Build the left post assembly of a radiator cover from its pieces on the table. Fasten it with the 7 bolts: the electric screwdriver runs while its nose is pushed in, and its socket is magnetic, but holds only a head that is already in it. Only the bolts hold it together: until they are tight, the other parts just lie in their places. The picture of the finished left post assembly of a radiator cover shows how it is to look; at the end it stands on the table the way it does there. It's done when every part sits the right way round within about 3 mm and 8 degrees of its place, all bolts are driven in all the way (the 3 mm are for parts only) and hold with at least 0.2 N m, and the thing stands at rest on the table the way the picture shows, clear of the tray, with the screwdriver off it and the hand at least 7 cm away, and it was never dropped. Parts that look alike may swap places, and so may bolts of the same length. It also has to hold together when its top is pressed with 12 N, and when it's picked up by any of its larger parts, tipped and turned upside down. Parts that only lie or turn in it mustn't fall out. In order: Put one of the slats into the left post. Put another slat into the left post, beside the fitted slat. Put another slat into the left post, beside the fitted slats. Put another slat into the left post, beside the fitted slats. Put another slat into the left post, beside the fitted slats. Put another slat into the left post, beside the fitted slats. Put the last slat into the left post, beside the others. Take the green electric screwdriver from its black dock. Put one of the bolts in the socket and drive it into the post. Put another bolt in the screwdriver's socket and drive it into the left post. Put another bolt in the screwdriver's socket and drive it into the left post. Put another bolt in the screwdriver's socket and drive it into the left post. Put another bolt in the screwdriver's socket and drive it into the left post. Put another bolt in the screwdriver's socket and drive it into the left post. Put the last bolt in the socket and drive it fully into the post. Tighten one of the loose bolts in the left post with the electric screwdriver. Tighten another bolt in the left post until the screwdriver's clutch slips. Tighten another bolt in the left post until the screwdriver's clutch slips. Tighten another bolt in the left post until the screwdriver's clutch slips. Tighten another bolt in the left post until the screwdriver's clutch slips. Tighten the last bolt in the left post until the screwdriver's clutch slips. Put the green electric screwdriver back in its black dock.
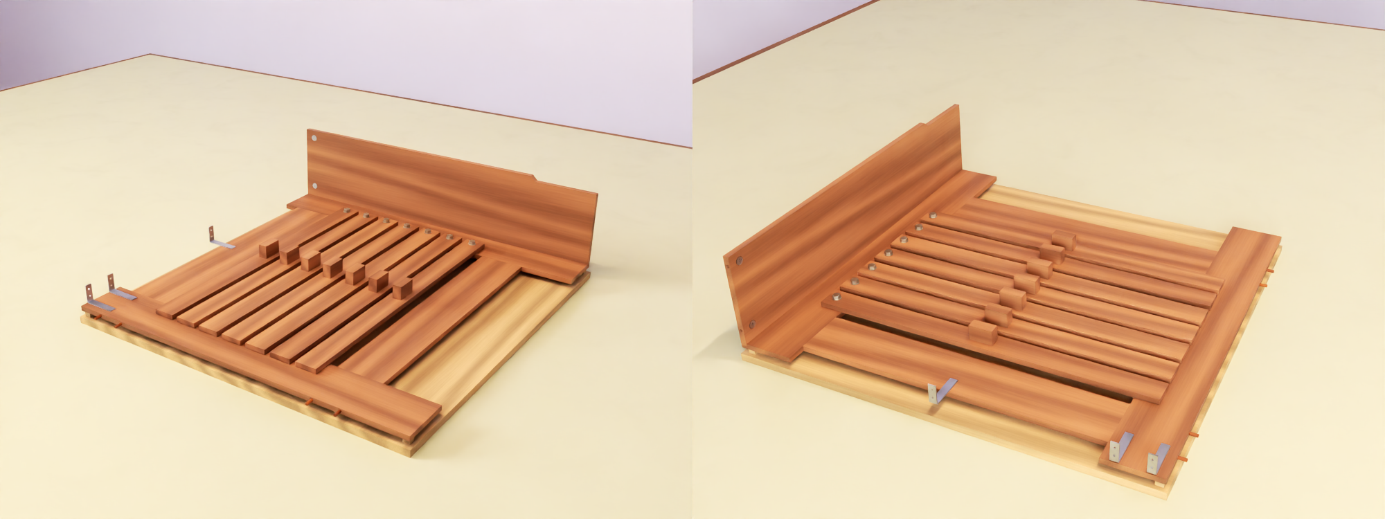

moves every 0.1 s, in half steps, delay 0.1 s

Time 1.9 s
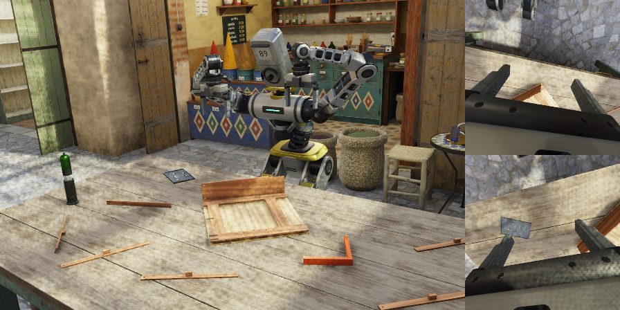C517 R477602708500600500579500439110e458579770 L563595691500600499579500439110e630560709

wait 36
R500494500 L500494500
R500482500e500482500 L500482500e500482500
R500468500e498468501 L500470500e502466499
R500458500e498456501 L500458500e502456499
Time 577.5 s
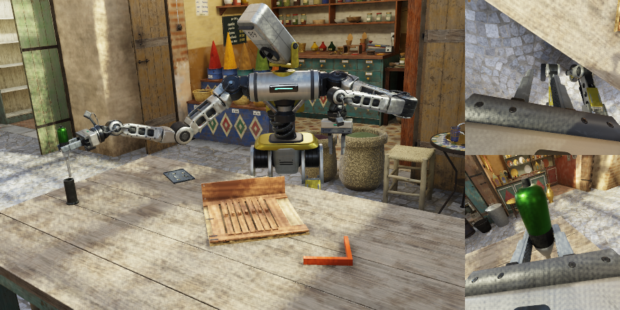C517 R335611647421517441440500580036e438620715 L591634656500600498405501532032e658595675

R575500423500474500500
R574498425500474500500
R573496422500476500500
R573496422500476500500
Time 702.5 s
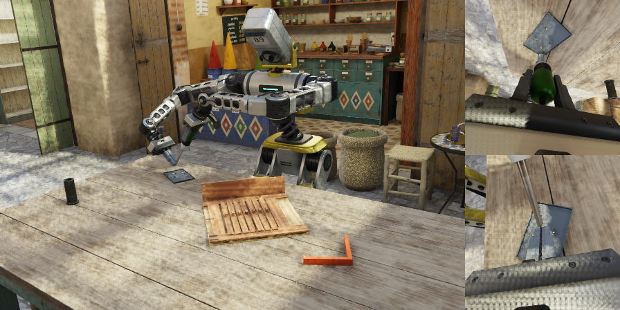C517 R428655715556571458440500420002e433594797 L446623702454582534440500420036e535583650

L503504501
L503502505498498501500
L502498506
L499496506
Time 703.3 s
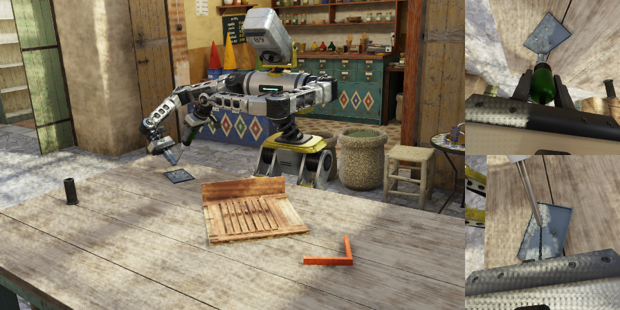C517 R428655715556571458440500420002e433594797 L446623703454582534440499420036e535583650

L500500500
hold
L501502502
hold
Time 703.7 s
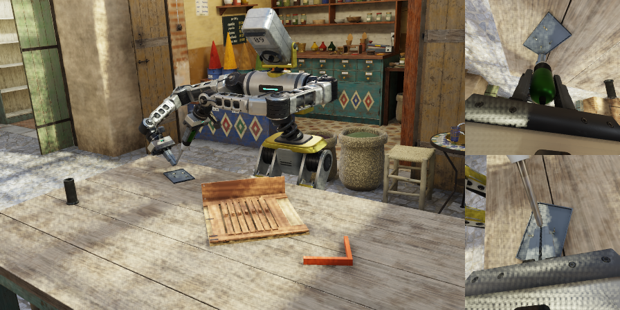C517 R428655715556571458440500420002e433594797 L446623703454582534440499420036e535583650

L498504504
L493506504
L492508505
L493508504
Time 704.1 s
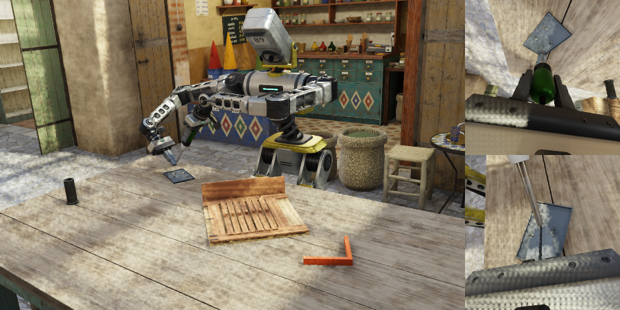C517 R428655716556571458440500420002e433594797 L446624703454582534440499420036e535584650

L493508504
hold
L495504503
hold
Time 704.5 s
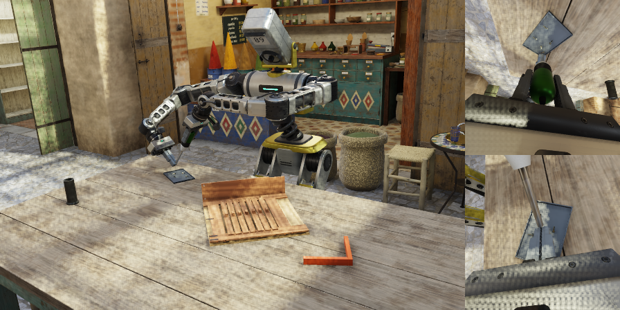C517 R428656716556572458440500420001e433594797 L445625703454582534440500420036e534584651

hold
L499502503
L503498501
L506496498
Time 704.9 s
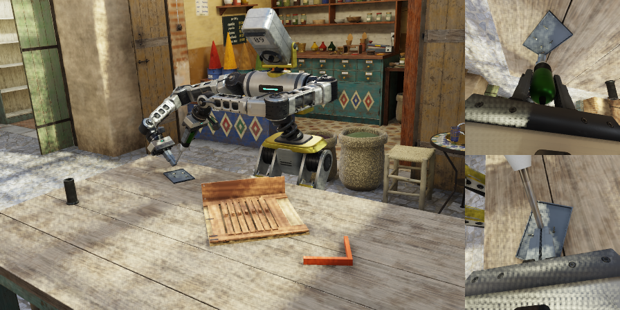C517 R428655716556571458440500420002e433594797 L445625703454582534440500420036e534584651

L506496498
L506496498
hold
hold
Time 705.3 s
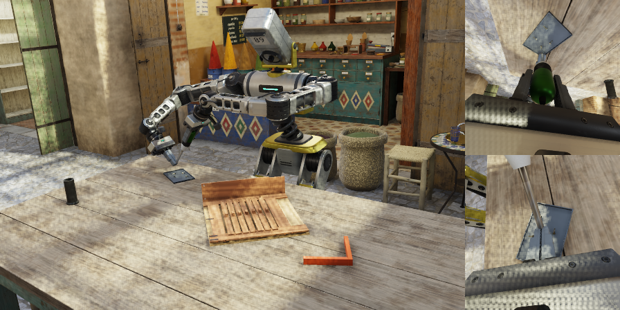C517 R429655715557571458440500420001e433594797 L446624703453581534440499420036e535584650

hold
hold
hold
hold
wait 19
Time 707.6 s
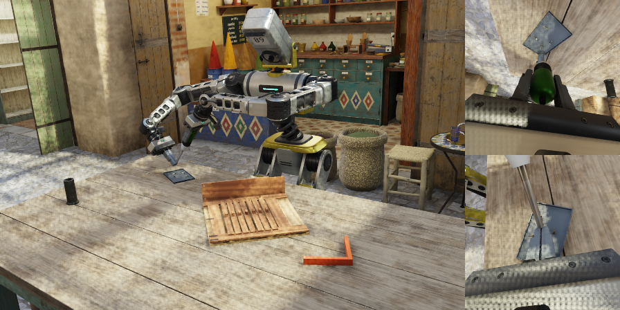C517 R429655715557571458440500420001e433594797 L446624703452581534440499420036e535584650

hold
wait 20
R500502500500500500515
hold
hold
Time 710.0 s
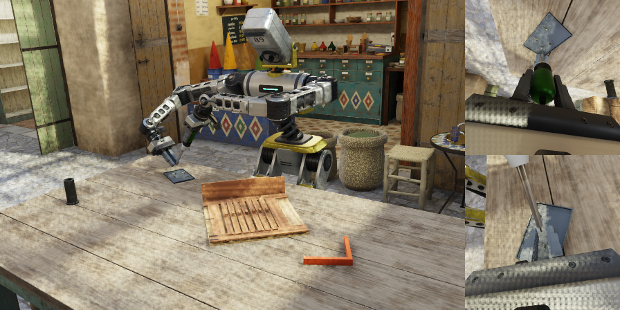C517 R429655715557571458440500420016e433595797 L446624703453582534440499420036e535584650

hold
hold
hold
hold
hold
hold
hold
hold
hold
hold
hold
hold
hold
hold
hold
hold
hold
hold
L500498500
hold
hold
L500498500
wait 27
L505490497
L517474489
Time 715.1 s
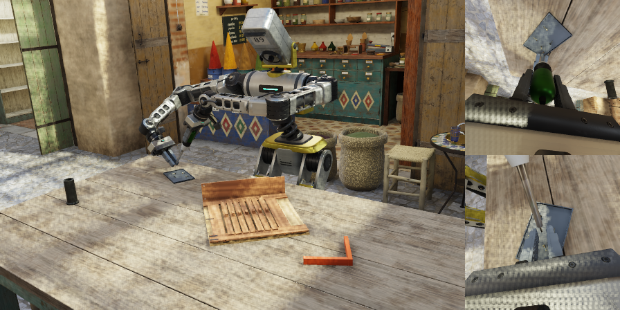C517 R429655715557571458440500420016e433595797 L446624703453582534440499420036e536584649

L521456484
L517448486
L512438490e509464492
L510426489
